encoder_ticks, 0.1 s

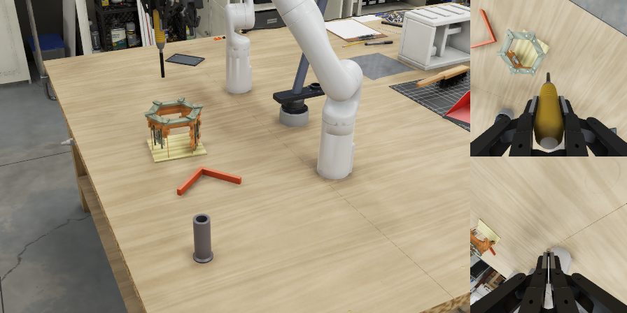R joints -106 24 -38 117 -3 71 21, 169 -515 192, 9 51 -85, -72 -56 -41, 2. L joints 53 38 7 41 -4 101 -74, 423 -107 371, 0 0 -100, 43 -90 0, 30. Camera 864 1395 827, -36 -78 -51, -91 42 0
844,2320,1617,3376,2019,2858,2282,2,2646,2478,2123,2513,2000,3201,1208,30

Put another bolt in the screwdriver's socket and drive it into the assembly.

840,2325,1557,3404,1999,2869,2382,0,2646,2477,2123,2512,2000,3201,1208,0
